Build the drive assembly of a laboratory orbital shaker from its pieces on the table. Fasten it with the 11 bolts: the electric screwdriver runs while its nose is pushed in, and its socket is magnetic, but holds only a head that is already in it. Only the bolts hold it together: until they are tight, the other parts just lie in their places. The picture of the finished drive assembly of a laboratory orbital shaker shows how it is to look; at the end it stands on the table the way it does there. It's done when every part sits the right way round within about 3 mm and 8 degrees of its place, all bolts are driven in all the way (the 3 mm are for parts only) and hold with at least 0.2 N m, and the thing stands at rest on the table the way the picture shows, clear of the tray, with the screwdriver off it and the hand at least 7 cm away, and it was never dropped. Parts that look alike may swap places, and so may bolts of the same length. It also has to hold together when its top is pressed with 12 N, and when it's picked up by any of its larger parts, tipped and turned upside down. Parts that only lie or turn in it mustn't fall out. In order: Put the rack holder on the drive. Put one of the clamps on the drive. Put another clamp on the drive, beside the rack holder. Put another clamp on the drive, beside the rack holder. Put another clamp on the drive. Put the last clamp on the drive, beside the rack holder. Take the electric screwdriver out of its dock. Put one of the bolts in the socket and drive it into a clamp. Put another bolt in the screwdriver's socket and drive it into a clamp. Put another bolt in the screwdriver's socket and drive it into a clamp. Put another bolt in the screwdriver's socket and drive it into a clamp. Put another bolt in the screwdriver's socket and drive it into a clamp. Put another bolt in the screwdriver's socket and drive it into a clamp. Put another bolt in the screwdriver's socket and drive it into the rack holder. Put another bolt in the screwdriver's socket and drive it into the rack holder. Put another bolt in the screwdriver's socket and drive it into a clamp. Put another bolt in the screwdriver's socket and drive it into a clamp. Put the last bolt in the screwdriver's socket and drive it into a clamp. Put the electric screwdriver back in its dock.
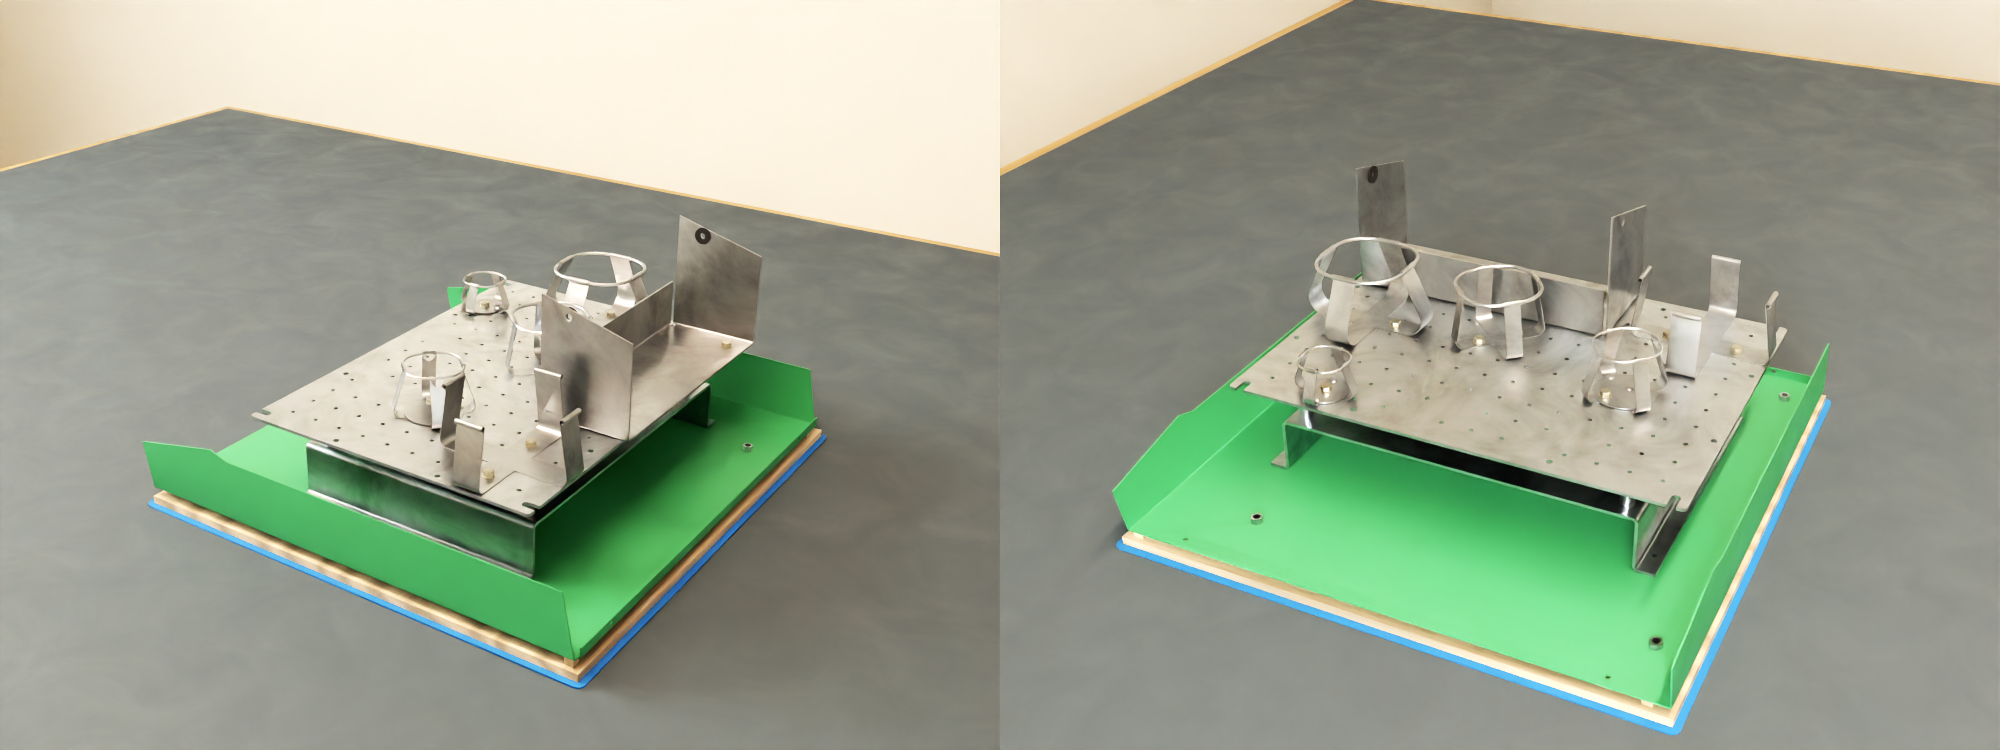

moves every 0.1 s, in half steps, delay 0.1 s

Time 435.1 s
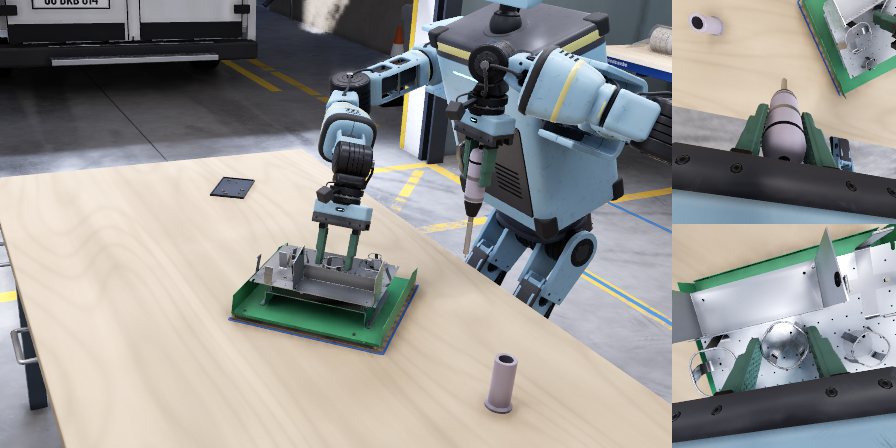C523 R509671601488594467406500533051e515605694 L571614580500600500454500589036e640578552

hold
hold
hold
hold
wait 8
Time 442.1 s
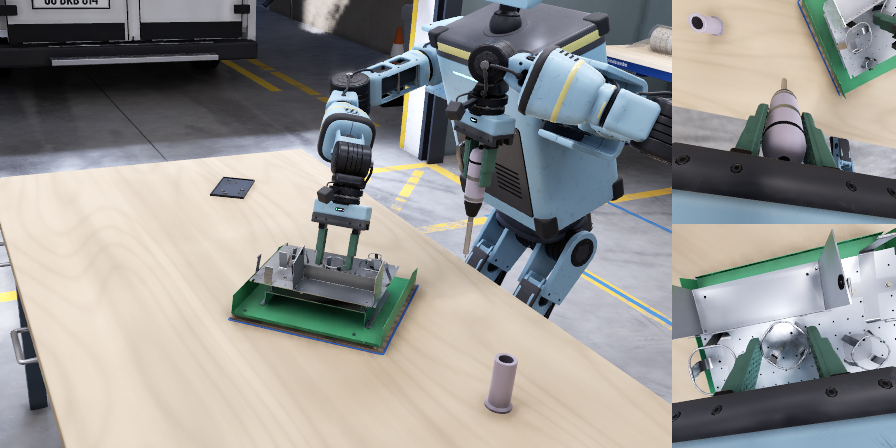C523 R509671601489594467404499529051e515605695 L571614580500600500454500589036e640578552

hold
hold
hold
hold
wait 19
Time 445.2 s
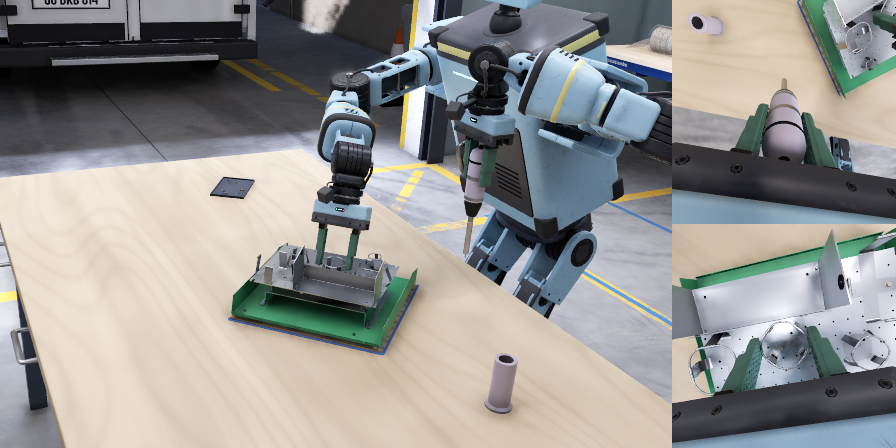C523 R509671601489594467404499529051e515605695 L571614580500600500454500589036e640578552

hold
hold
hold
hold
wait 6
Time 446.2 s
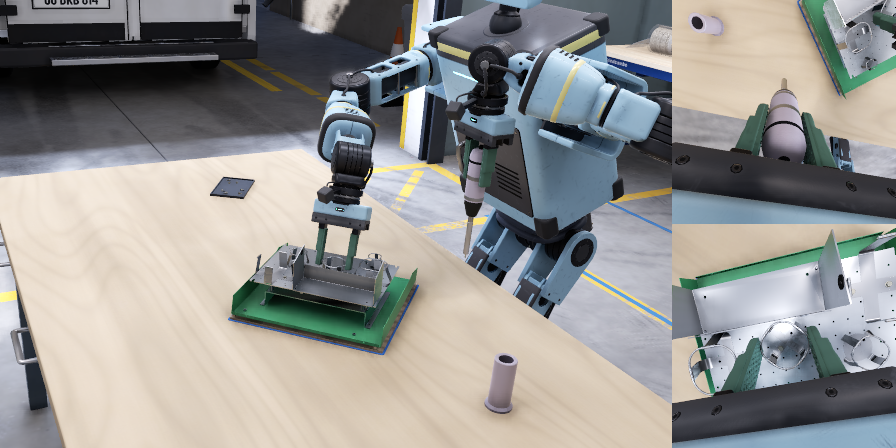C523 R509671601489594467404499529051e515605695 L571614580500600500454500589036e640578552

hold
hold
hold
hold
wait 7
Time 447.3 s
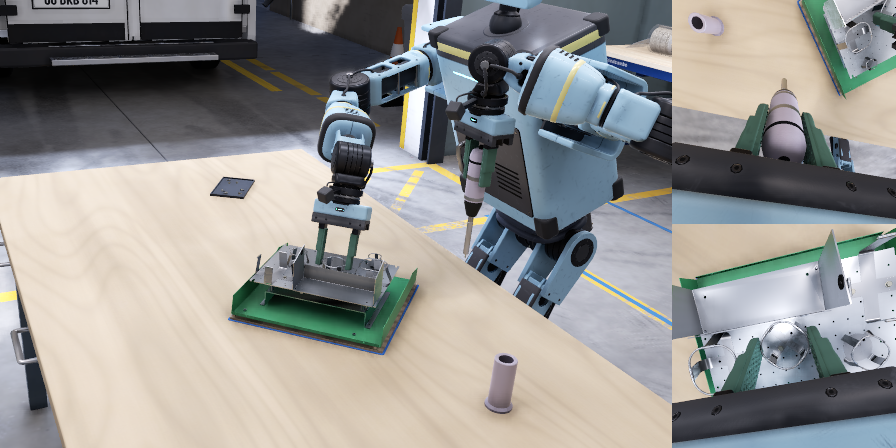C523 R509671601489594467404499529051e515605695 L571614580500600500454500589036e640578552

hold
hold
hold
hold
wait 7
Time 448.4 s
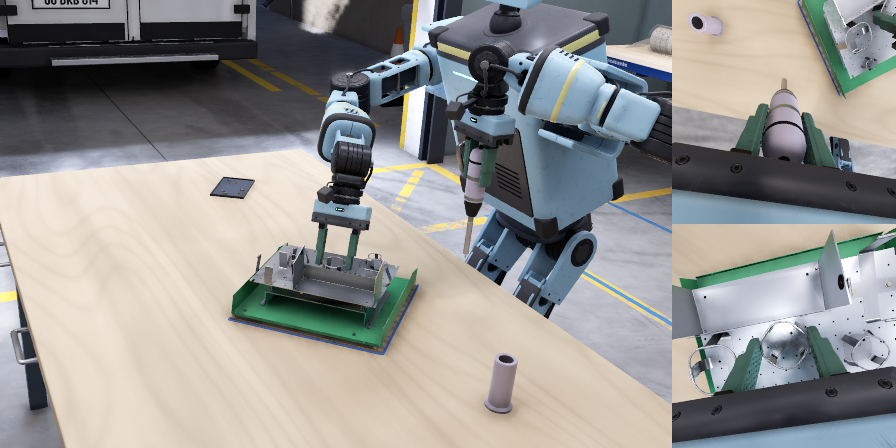C523 R509671601489594467404499529051e515605695 L571614580500600500454500589036e640578552

hold
hold
hold
hold
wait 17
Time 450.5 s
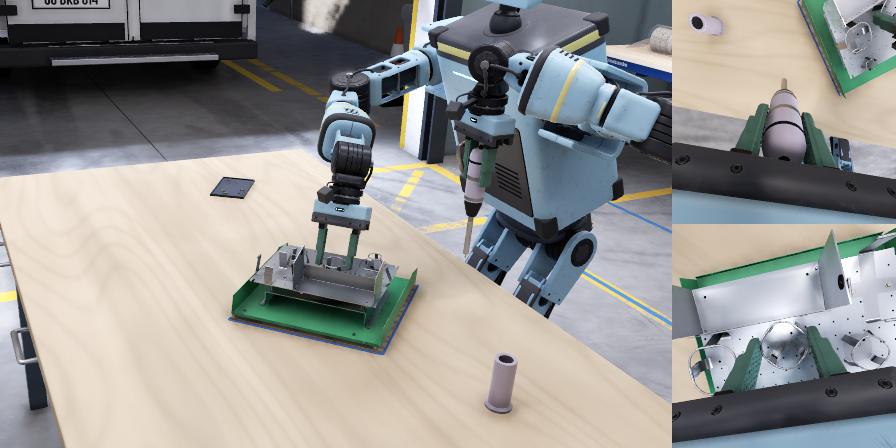C523 R509671601489594467404499529051e515605695 L571614580500600500454500589036e640578552

hold
hold
hold
hold
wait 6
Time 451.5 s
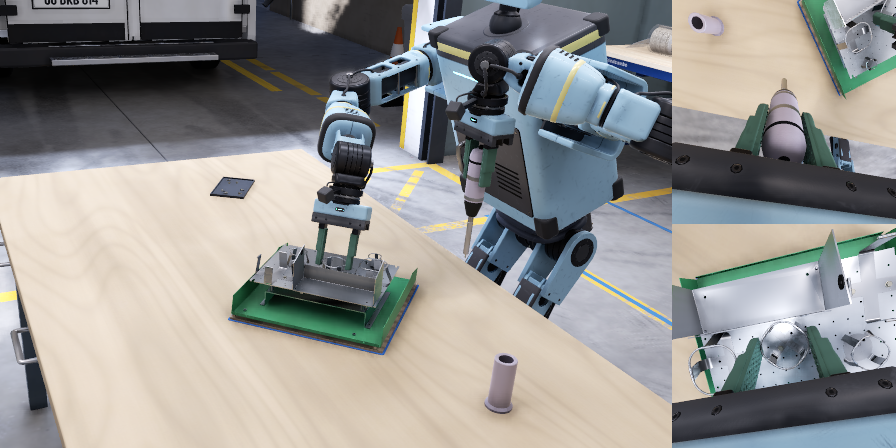C523 R509671601489594467404499529051e515605695 L571614580500600500454500589036e640578552

hold
hold
hold
hold
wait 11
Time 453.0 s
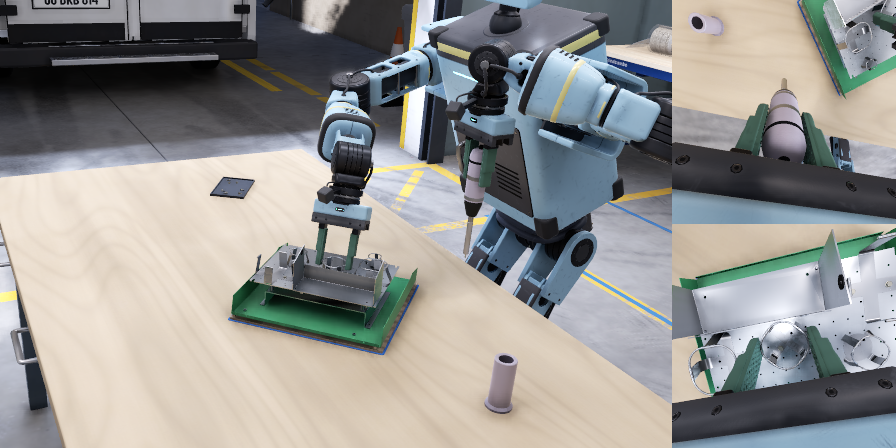C523 R509671601489594467404499529051e515605695 L571614580500600500454500589036e640578552

hold
hold
hold
hold
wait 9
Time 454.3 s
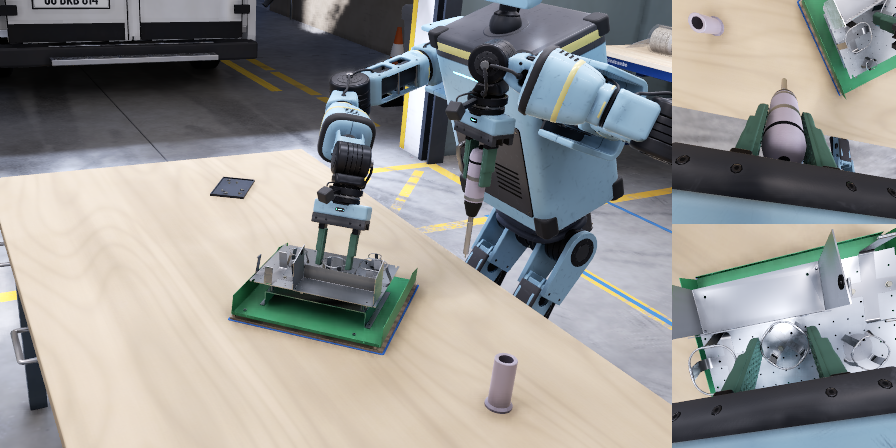C523 R509671601489594467404499529051e515605695 L571614580500600500454500589036e640578552

hold
hold
hold
hold
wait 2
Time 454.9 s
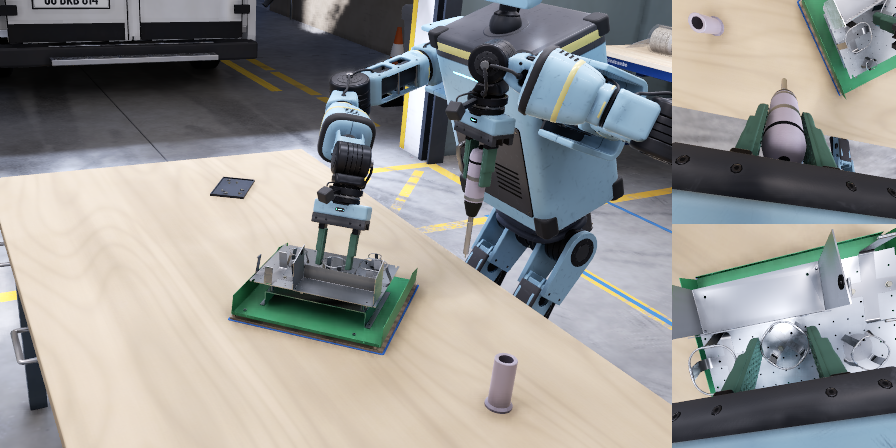C523 R509671601489594467404499529051e515605695 L571614580500600500454500589036e640578552

hold
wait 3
R504502499500498500514 L498498500
R504502499500498500509 L488498504
L475498507
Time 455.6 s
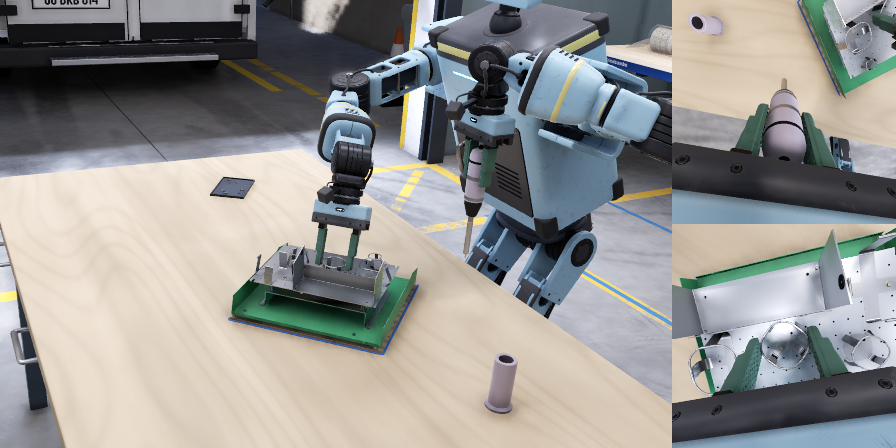C523 R510671601490594467404500528065e515606695 L571614580500600500454500589036e639578552

L451500514
R496498503 L432504523
R497490504 L417508527e416482509
R499482506e487488506 L407508530
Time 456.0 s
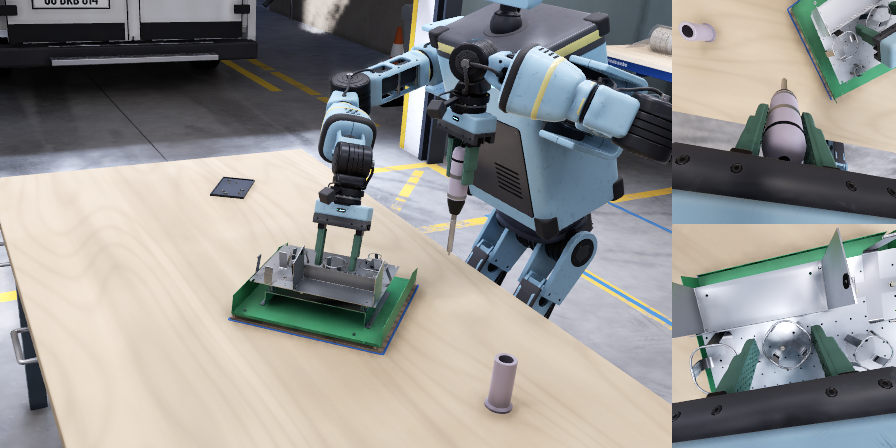C523 R510671601490594467404499528060e515605695 L559615583501600500454500589036e625575553

R501472510 L402506533500500500500e402484521
R504470516502500500460 L402510535
R502454518500500500460 L404504535500500502500
R502464528500500500460 L410516536
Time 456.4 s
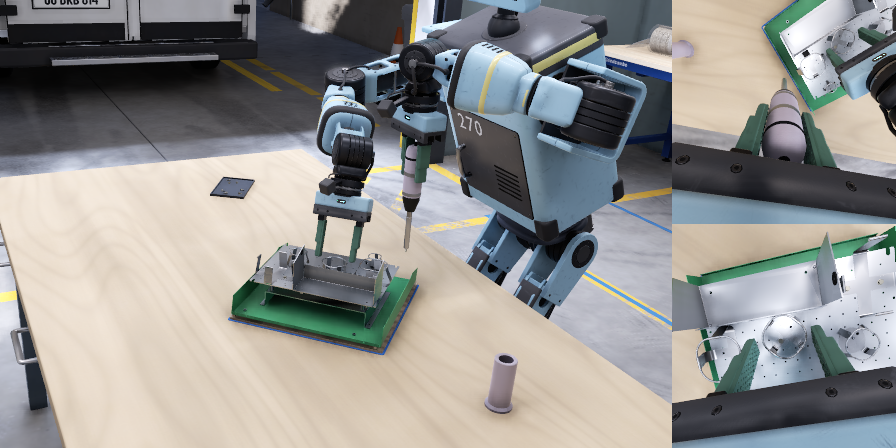C523 R510664603490594467404499528048e510601698 L538617591501600500454500589036e604573559

R491478540502500500469 L409524532
R481492551504500497500 L409530530500500500500e419504545
R470506564506500497500 L417534527
R464512579506500497500 L426534524
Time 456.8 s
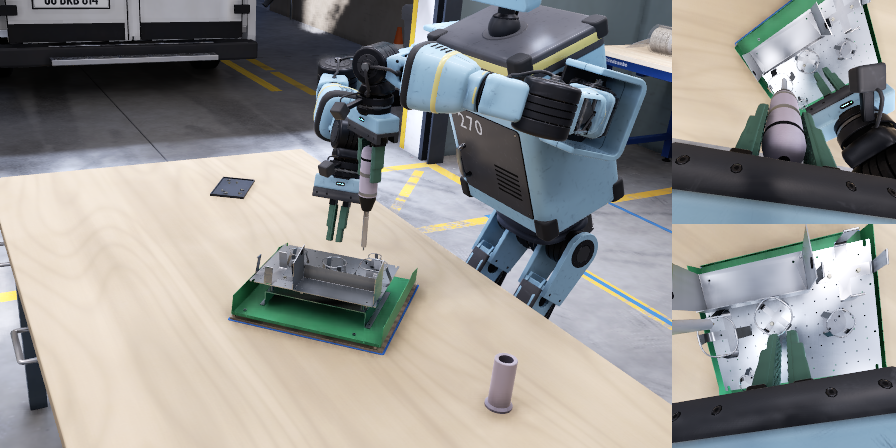C523 R507660613490594468404499528009e504598708 L519623598502600501454500589036e586575568

R463516590506500497500 L446540517
R462514594506500499500 L461540511
R466514595508500499500 L478546505
R466516597508500497500 L492546501
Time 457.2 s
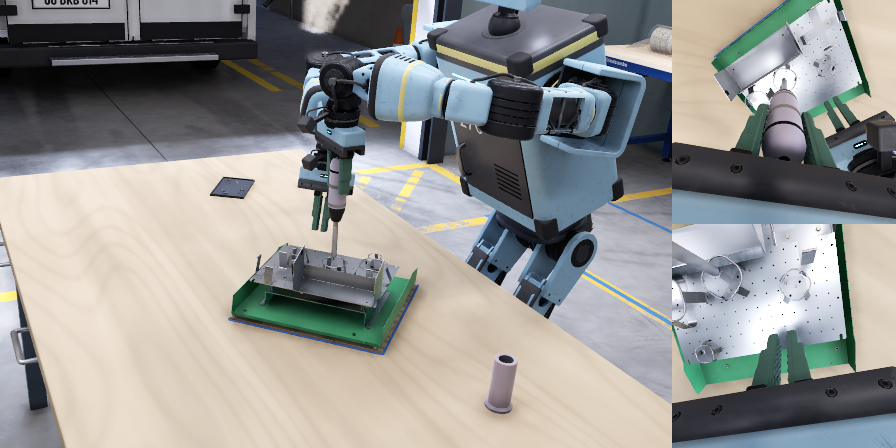C523 R499664632491596472404499528009e498599725 L508632601502600501454500589036e579580573

R464516596508500497500 L498534498
R464516594506502497500 L500518500
R462514596506502497500e492494580
R462514596508500497500
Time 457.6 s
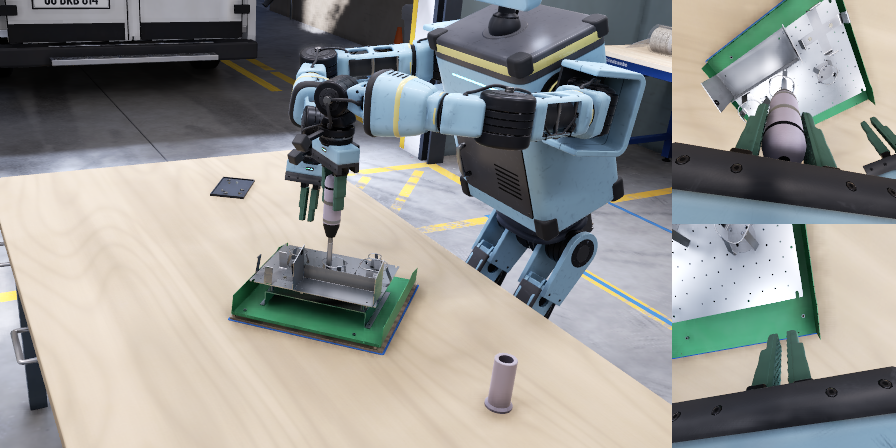C523 R492667653493597477404500529009e495599743 L507639601501600501454500589036e578583573

R462510596508500499500
R466514595508500499500
R464516596506500497500
R462520596506500497500
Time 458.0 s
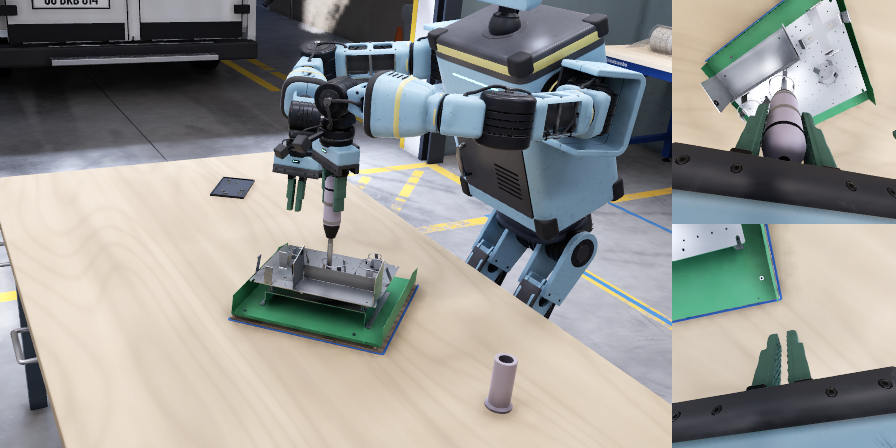C523 R484670674494598482404499529009e496599760 L507638601501600501454500589036e578583573

R460518596508500497500e513494567
R461516598508500497500 Le500494500
R460512596506500499500
R463514600506500499500
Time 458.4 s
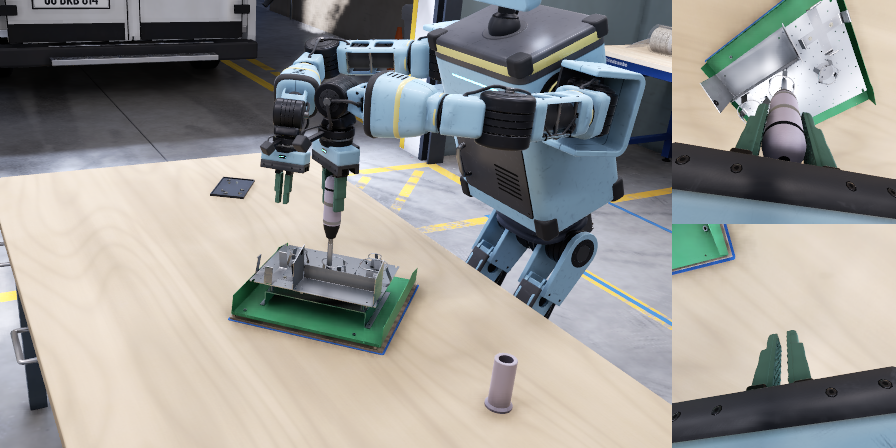C523 R475674695496599486404500529009e500598775 L507639601501600501454500589036e578582573

R467514599508502497500
R466512597508502497500
R464514594506500499500
R464518594506500499500e521494538
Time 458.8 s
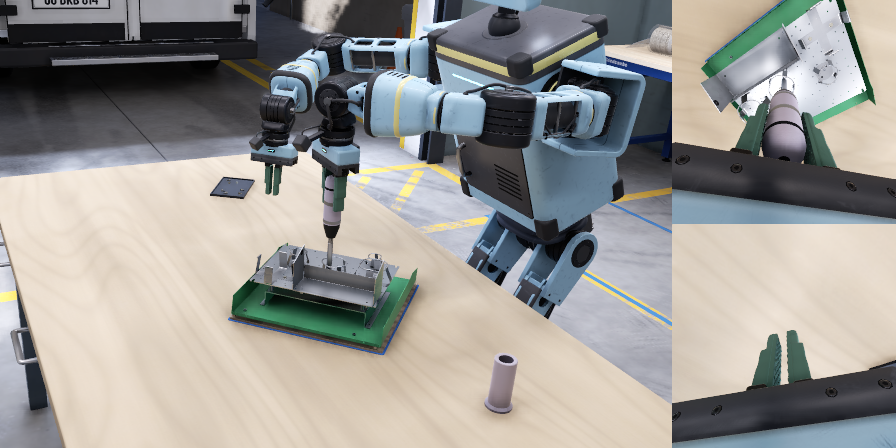C523 R468676716498600491404500529009e505598787 L507638601501600501454500589036e578582573

R460516594508500499500
R456510593506500499500
R458514594508500497500
R460512594
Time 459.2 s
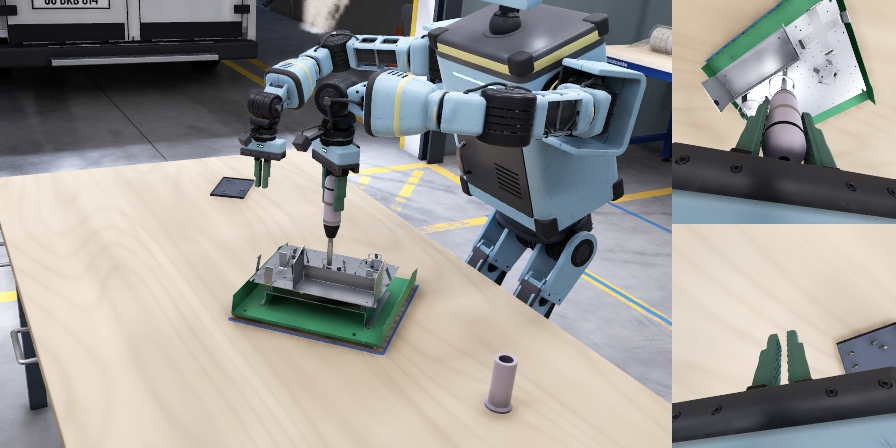C523 R459680736499600496404500529009e509598793 L507639601502600501454500589036e578582573

R464514592506500499500
R464516594508502499500
R464512592508500499500
R464510594506500499500
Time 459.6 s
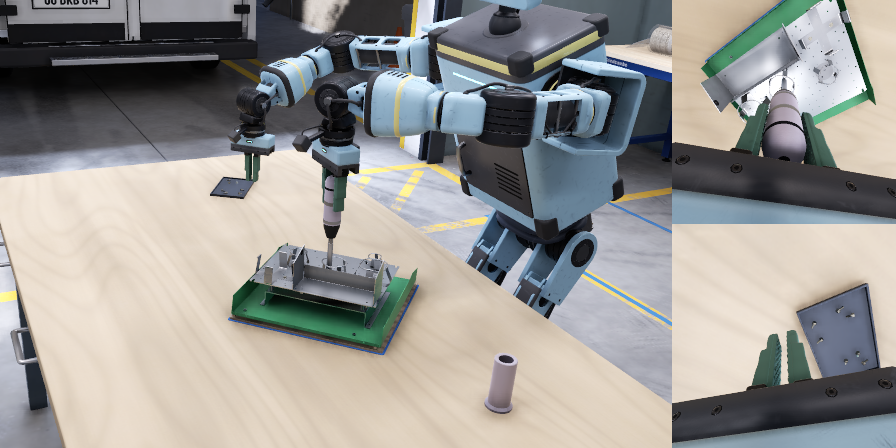C523 R451683756500600501405500530009e511599796 L507638601501600501454500589036e578582573

R464510594506500499500
R465510585506500499500e493502491
R473510568506500497500
R479512551
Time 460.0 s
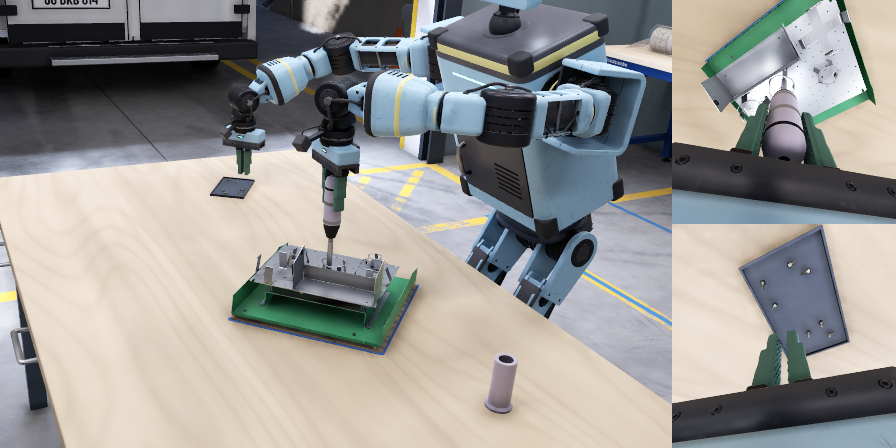C523 R444685775502600504404500529009e510600794 L507638601501600501454500589036e578582573

R488522532
R494526519502502502500
R497522508
R498516502
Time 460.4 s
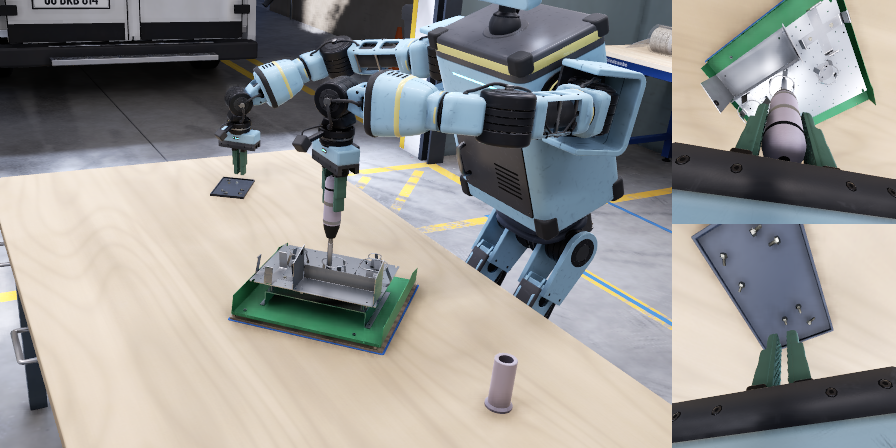C523 R441689782502600506405500530009e509603792 L507638601501600501454500589036e578582573

hold
R500502500
R500500500
hold
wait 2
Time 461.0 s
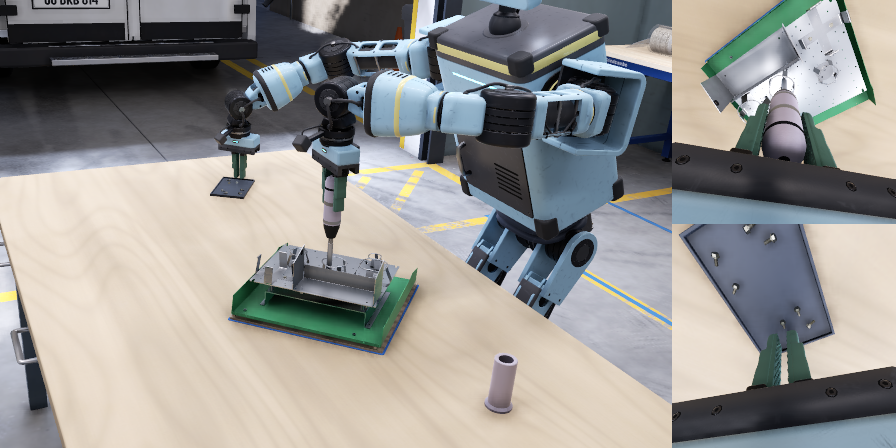C523 R441691782502600506405500530009e509603792 L507638601501600501454500589036e578582573

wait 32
R500504500 L500500498
R500510498
R498514498 L497502496
R497514496
R497512496 L500502500
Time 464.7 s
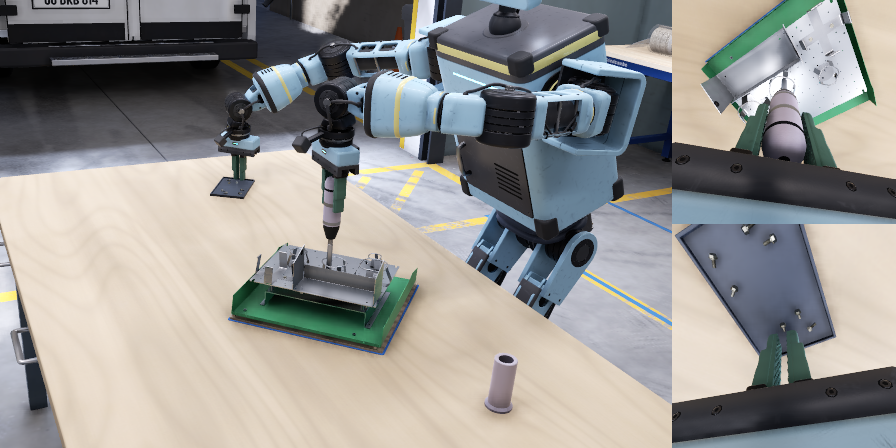C523 R441693781502600506405500530009e508605790 L507639600501600501454500589036e578582574

R498508500500500500503
R500506502500500500503 L500500500
R500502500500498500496 L500500500
R500500500 L502502500
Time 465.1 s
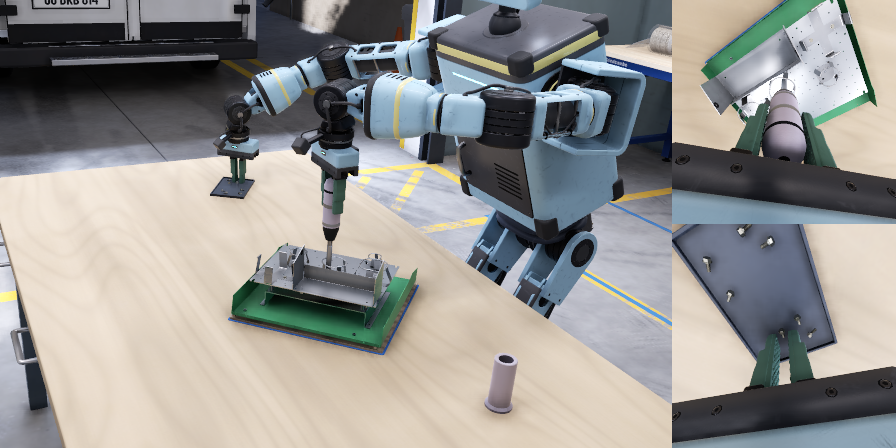C523 R441695781502600506405500530012e508605789 L507640601501600501454500589036e578582574

R500500500500500500500
R500500498
R499500496 L500498500
R499502496
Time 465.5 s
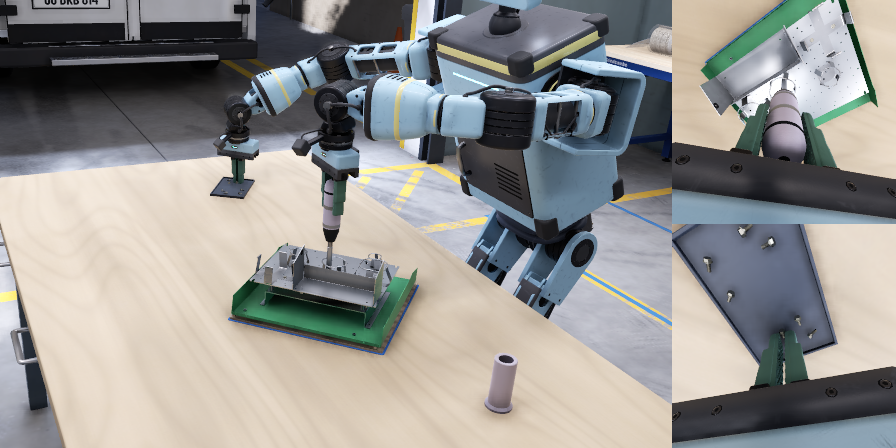C523 R441695781502600506405500530005e508606789 L507640600501600501454500589036e578583573

R500504498
hold
L500498500
R500504498500500500495
